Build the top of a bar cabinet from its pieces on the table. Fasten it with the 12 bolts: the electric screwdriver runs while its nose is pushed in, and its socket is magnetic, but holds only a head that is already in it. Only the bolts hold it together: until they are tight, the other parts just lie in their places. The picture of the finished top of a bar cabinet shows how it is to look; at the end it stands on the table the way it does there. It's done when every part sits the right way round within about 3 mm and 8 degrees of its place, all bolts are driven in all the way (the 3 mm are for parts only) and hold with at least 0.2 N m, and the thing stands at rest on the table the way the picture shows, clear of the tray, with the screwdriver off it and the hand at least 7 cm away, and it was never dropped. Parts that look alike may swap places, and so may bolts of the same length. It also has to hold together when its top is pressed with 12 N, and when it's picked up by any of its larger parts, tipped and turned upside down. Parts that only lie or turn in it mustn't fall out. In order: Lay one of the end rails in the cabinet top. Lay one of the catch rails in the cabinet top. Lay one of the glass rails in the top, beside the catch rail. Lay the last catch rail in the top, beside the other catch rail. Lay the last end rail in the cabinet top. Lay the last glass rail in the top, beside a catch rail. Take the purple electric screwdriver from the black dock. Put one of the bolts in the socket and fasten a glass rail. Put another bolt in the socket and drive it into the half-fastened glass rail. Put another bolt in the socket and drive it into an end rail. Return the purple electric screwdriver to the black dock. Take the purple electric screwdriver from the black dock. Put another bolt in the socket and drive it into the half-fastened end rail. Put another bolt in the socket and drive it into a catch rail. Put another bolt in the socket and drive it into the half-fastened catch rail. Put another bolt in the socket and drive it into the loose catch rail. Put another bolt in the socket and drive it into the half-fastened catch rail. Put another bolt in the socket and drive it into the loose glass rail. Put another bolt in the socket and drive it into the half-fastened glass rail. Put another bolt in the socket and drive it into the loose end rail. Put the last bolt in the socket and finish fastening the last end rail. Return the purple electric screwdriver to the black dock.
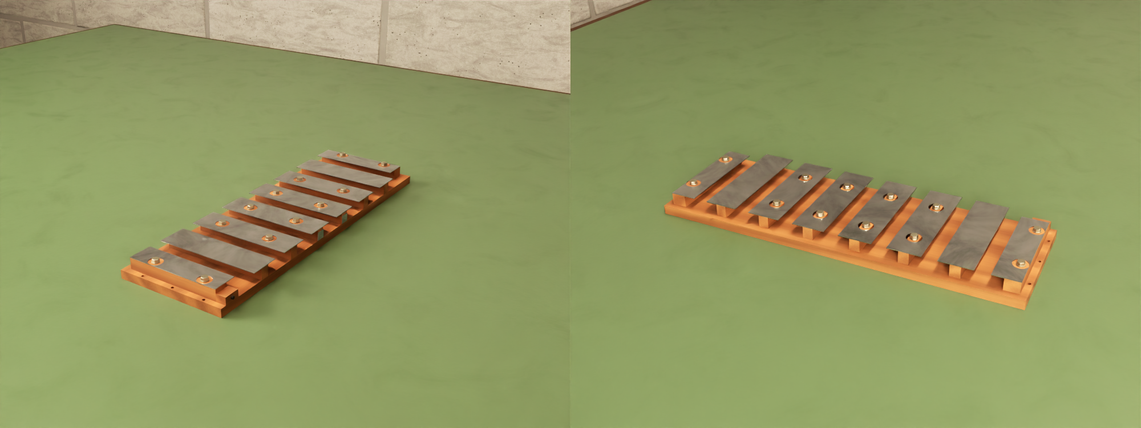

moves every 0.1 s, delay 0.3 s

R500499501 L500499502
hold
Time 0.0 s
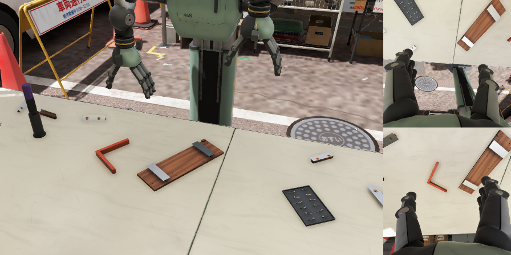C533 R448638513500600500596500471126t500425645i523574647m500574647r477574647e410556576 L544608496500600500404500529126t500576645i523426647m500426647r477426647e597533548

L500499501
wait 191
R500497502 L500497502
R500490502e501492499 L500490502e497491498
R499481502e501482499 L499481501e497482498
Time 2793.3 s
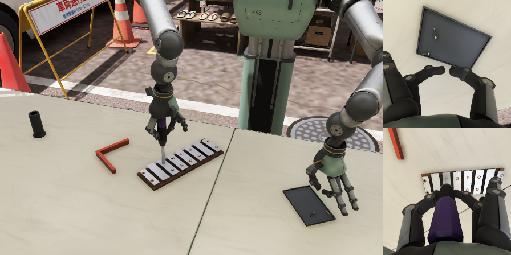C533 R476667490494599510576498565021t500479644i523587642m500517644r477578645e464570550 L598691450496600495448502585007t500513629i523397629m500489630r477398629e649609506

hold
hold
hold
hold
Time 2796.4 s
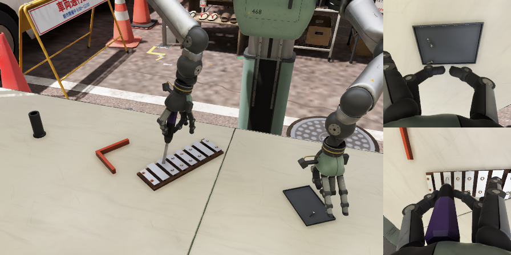C533 R483667495471595492573528563021t500478644i523587642m500517644r477578645e464563551 L596689448497600497493503600007t500513629i523397629m500489630r477398629e646599502

R502493502 L495488493501549498500e475475496
R507487499501500499500e508485497 L495488494501549498500
R512482497503500497500m500466481 L496487494501549499500
R521476491504500495500 L496489495502549499500
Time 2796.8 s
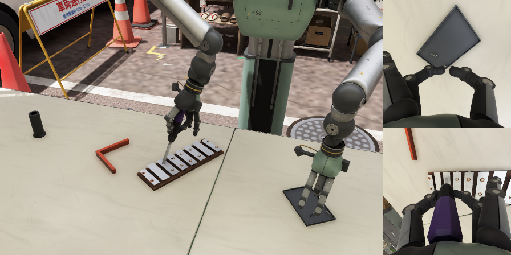C533 R486667498462591485570539560021t500478644i523587642m500517645r477578645e467561549 L594684443499600500569501572007t500513629i523397629m500489630r477398629e636587498

R528476489506500492500e518484492 L497491495502548499500
R535474487507500491500e525479489 L495490495502549499500
R540473487508500490500e530480488 L496490496503549499500
R542474487508500490500e532482488 L496490496503544500500
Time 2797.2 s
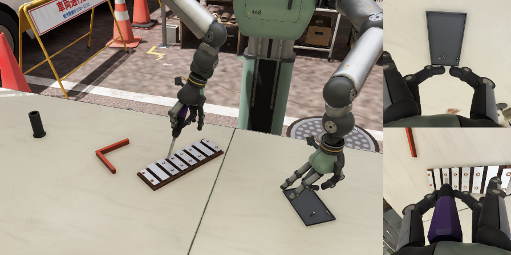C533 R493659495468594489572531562021t500478644i523587642m500517645r477578645e472554547 L591679440502600502600498505007t500513629i523397629m500489630r477398629e626581498

R540475487507500490500 L498491497502536500500
R535477488507500491500 L498493498501527500500
R530480490506500492500e526495490 L499496500501518500500
R522486492504500494500e523493493 L499498502500509500500
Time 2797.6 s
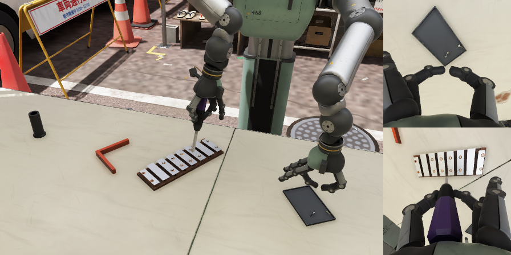C533 R508650490480598500575515564021t500478644i523587642m500517645r477578645e482547544 L590676437504600504584499446007t500513629i523397629m500489630r477398629e618579499

R514490494502500496500
R507495498501500498500 L502499503500500500500
hold
hold
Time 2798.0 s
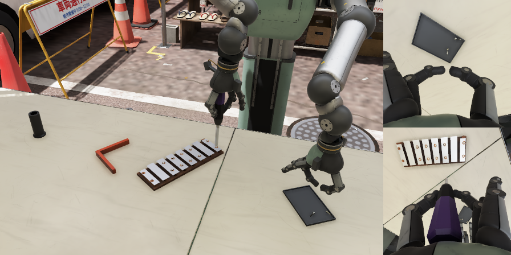C533 R522642485493599509576499565021t500478644i523587642m500517645r477578645e493544540 L588674436505600504564500423007t500513629i523397629m500489630r477398629e614578500

hold
hold
R501498501
hold
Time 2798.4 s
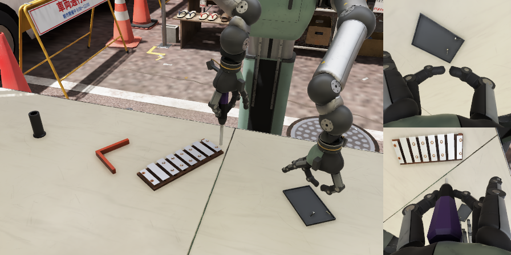C533 R523641485494599510576498565021t500478644i523587642m500517645r477578645e494544540 L589674435505600504564500423007t500513629i523397629m500489630r477398629e613578500

hold
R500500502 L501501503
R500506502 L501507503
R500515502e505516499 L500515504e496520501
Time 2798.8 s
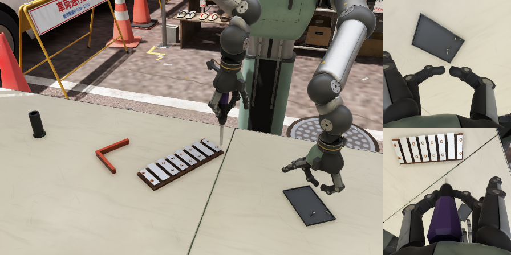C533 R524641485494599510576498565021t500478644i523587642m500517645r477578645e494544540 L589674436505600504564500423007t500513629i523397629m500489630r477398629e613578500

R500522501e505525500 L500522504e498527501
R500525501e505530501 L501525503e497531501
R500523501e504528502 L501524502e497530501
R500520502e504525502 L501520503e497527501
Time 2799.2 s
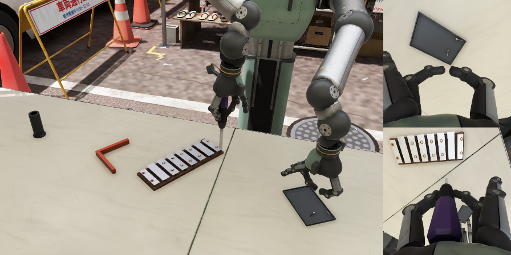C533 R523646485494599510576498565021t500478644i523587642m500517645r477578645e494546539 L589679436505600504564500423007t500513629i523397629m500489630r477398629e613581500

R500513502e505519502 L501513503e497520500
R500504502
L501499503
hold
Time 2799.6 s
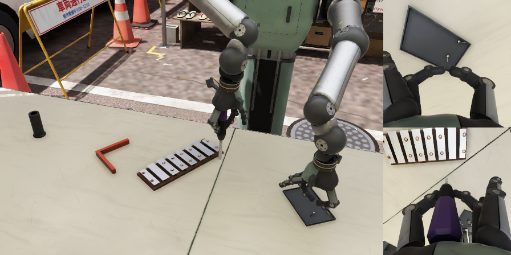C533 R523657485494599510576498565021t500478644i523587642m500517645r477578645e494559540 L589690436505600504564500423007t500513629i523397629m500489630r477398629e613594500

hold
hold
hold
hold
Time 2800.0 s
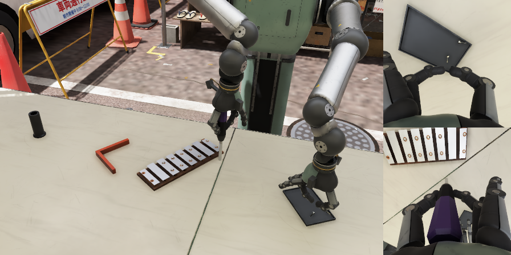C533 R523657485494599510576498565021t500478644i523587642m500517645r477578645e494559540 L589690436505600504564500423007t500513629i523397629m500489630r477398629e613594500

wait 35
Rm500467482
hold
hold
hold
hold
hold
hold
hold
hold
hold
hold
hold
hold
hold
hold
hold
hold
hold
hold
hold
hold
hold
hold
hold
hold
hold
L501502503500499500500
L500506503
L500511503500498500500
L502514503499497500500
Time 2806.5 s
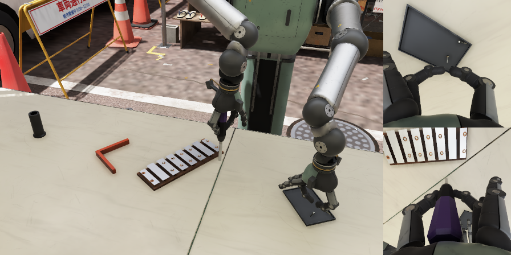C533 R523657485494599510576498565021t500478644i523587642m500517645r477578645e494559540 L589690436505600504564500423007t500513629i523397629m500489630r477398629e613594500

L503516503499497500500
L502515503500497500500
L500511503
L499505503
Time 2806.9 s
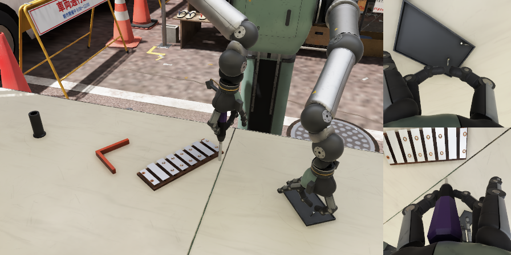C533 R523657485494599510576498565021t500478644i523587642m500517645r477578645e494559540 L589696436505600504567500426007t500513629i523397629m500489630r477398629e611600501

L500501503
hold
hold
hold
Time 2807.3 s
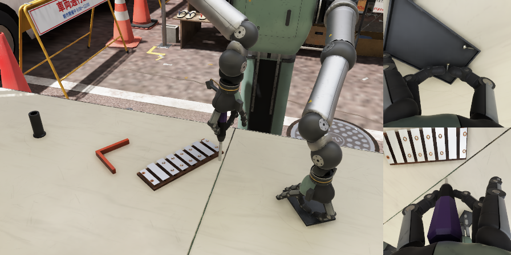C533 R523657485494599510576498565021t500478644i523587642m500517645r477578645e494559540 L589701435505600505569500427007t500513629i523397629m500489630r477398629e608604503

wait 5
L501500504
L501501504
L501502503
L501502503
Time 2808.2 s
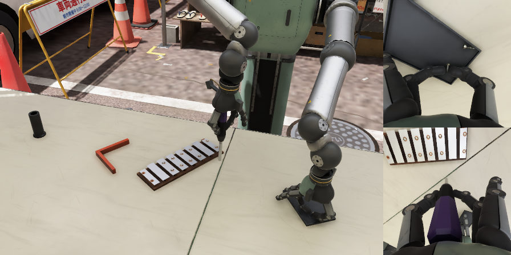C533 R523657485494599510576498565021t500478644i523587642m500517645r477578645e494559540 L589701435505600505569500427007t500513629i523397629m500489630r477398629e608604503

L501502503
L501498504t500500501
Lt500500501i500499499m500500501
Li500500499
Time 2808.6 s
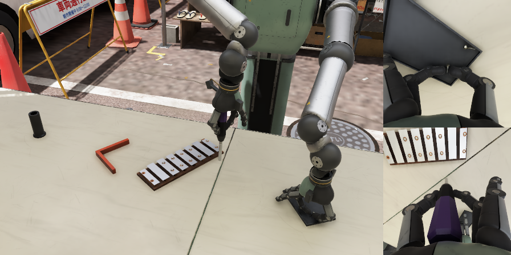C533 R523657485494599510576498565021t500478644i523587642m500517645r477578645e494559540 L589702435505600505569500427006t500513628i523397629m500489630r477398629e607605503

Li500501500
Li500501500
Li500499500
Li500500501
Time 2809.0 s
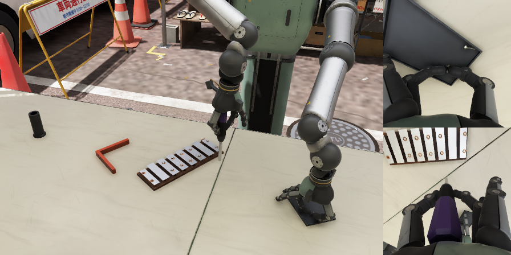C533 R523657485494599510576498565021t500478644i523587642m500517645r477578645e494559540 L589702435505600505569500427006t500513629i523398629m500489631r477398629e607605503

Li500500501
hold
hold
L501499503i500499499
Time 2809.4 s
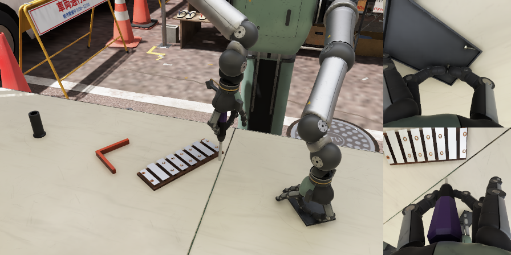C533 R523657485494599510576498565021t500478644i523587642m500517645r477578645e494559540 L589702436505600505569500427006t500513629i523397629m500489631r477398629e607605503

L501500503499499500500t500499500m500502500
L501500503t500495500m500505500
Lm500505500
L501500503500500500500m500505500
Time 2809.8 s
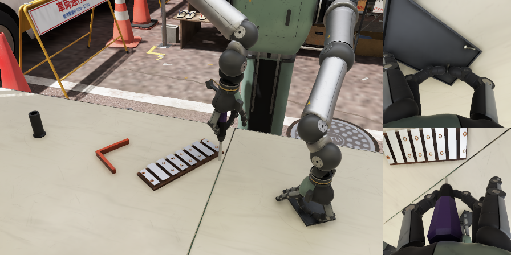C533 R523657485494599510576498565021t500478644i523587642m500517645r477578645e494559540 L589702435505600504569500428005t500512629i523399630m500490631r477398629e607605503

Lt500501500m500501500
Lt500499499i500500499m500503498r500501501
L501499503t500498498i500502502m500505497r500503503
L501497503i500504503r500504504
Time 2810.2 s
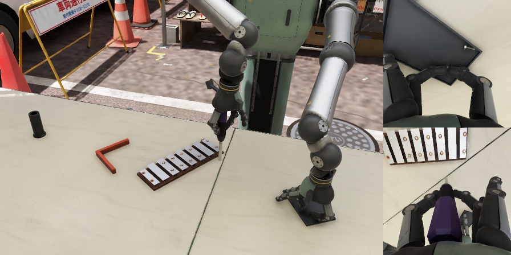C533 R523657485494599510576498565021t500478644i523587642m500517645r477578645e494559540 L589702435504600505569500428000t500509629i523399630m500494631r477398629e607605503

L500494504i500504504r500506505
L500489504t500497498i500505504m500505497r500506505
L501485504t500496498i500506505m500506497r500506505
L501484504i500507505r500507505
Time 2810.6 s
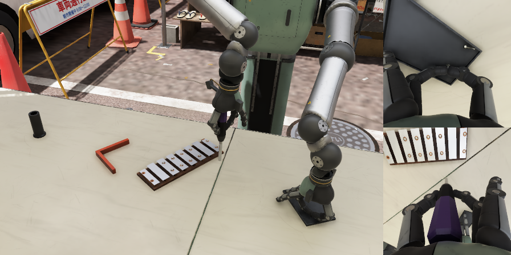C533 R523657485494599510576498565021t500478644i523587642m500517645r477578645e494559540 L588701435504600505569500428000t500509628i523402634m500495630r477401632e608604503

L502486504r500507505
L502491503r500507504
L501496504i500504503m500506496r500507504
Li500505503r500506503
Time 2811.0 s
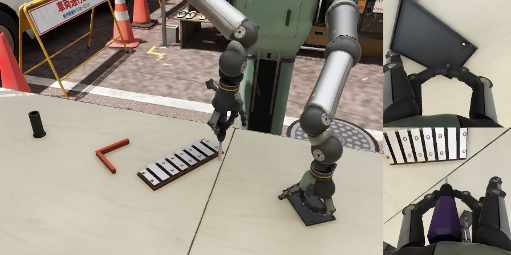C533 R523657485494599510576498565021t500478644i523587642m500517645r477578645e494559540 L588695435505600504569500428000t500509628i523410639m500495630r477409638e611599501

Li500503502r500506503
Li500500499r500505503
Li500501500r500505502
Lm500506497
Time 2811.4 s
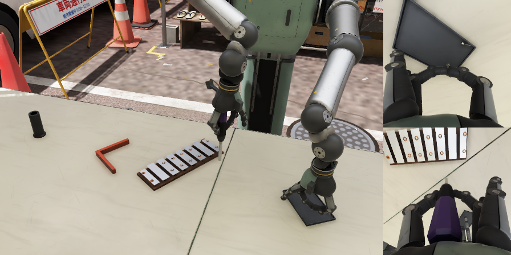C533 R523657485494599510576498565021t500478644i523587642m500517645r477578645e494559540 L588694436505600504569500428000t500508628i523414642m500495630r477417643e611598501

Lt500498499i500503501m500504498r500498499
Li500501500r500494497
Li500498499r500493497
Lr500495497
Li500497498r500496498
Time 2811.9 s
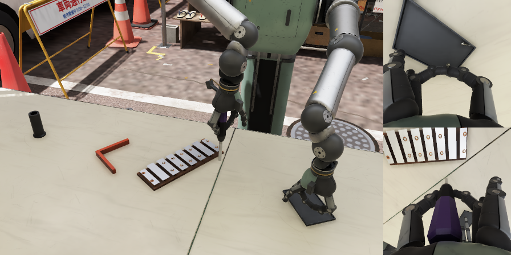C533 R523657485494599510576498565021t500478644i523587642m500517645r477578645e494559540 L588694436505600504569500428000t500508628i523417642m500495630r477420644e611598501

Lt500497499
hold
hold
Li500499500m500505497
hold
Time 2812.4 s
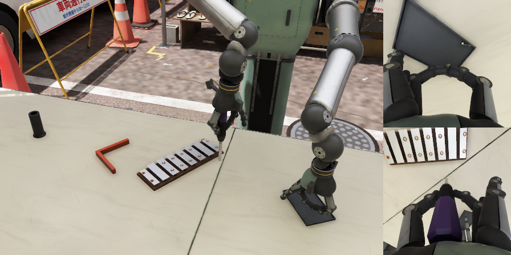C533 R523657485494599510576498565021t500478644i523587642m500517645r477578645e494559540 L588694436505600504569500428000t500508629i523413640m500495630r477413640e611598501

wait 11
Li500501500
Lr500501500
hold
Li500501501
Lr500501500
hold
Lr500501501
hold
hold
R500497501 L501497503
R500492501 L501492503
R500484502e502488498 L501485503i500501500e497489501
R500476502e502479497 L501477504e495481502
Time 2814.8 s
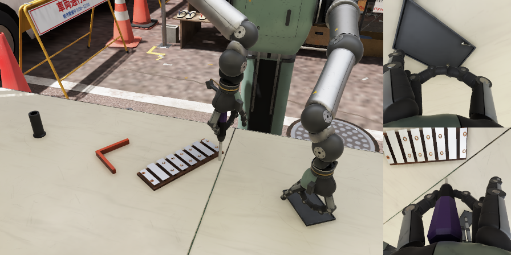C533 R523657485494599510576498565021t500478644i523587642m500517645r477578645e494559540 L588694436505600505569500428000t500508629i523414641m500495630r477415641e611598501

R500472502e502473496 L501471504e494477502
R500471502e502473496 L501471504e494476502
R501470501e502471496 L502470503e494474503
R501472501e501473495 L502473504e494477503
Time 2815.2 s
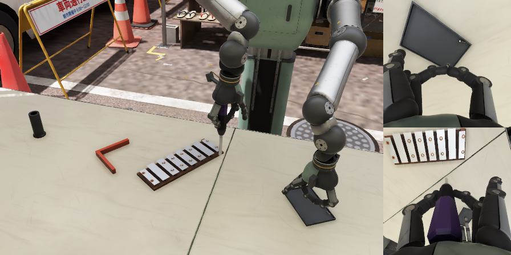C533 R523650485494599510576498565021t500478644i523587642m500517645r477578645e494554540 L588687435505600504569500428000t500508629i523415642m500495630r477415642e611592501

R500476501e500478494 L502477504e494481503
R500483501e500484493 L501484503e493487503
R500492502 L501492503e493495503
hold
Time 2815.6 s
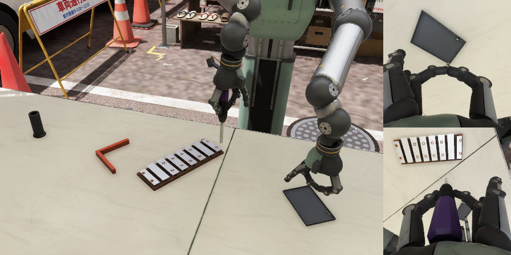C533 R523636485494599510576498565021t500478644i523587642m500517645r477578645e494539541 L588674436505600505569500428000t500508629i523415641m500495630r477415642e612578500

hold
hold
hold
L501498504
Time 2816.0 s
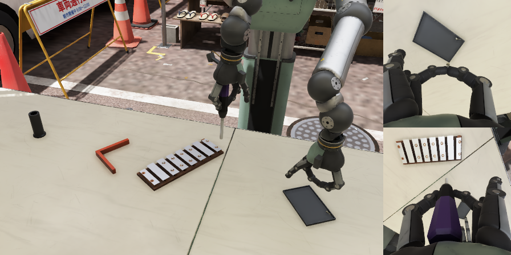C533 R523635485494599510576498565021t500478644i523587642m500517645r477578645e494537540 L589672436505600505569500428000t500508629i523415641m500495630r477415642e611576501

hold
R500498501
hold
hold
hold
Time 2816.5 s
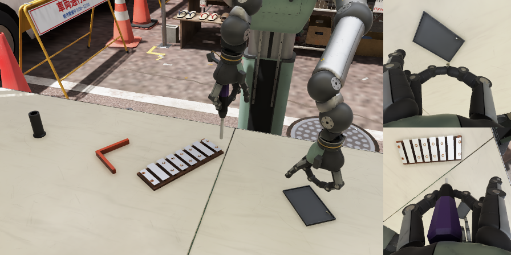C533 R523635485494599510576498565021t500478644i523587642m500517645r477578645e494537540 L588672436505600504569500428000t500508629i523415641m500495630r477415642e611576501

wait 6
Rt500524490
hold
hold
hold
hold
hold
R501499501 L501497504500499501500
R503500500500501500500 L500494505500498502500
R506501499 L498493508500492505500
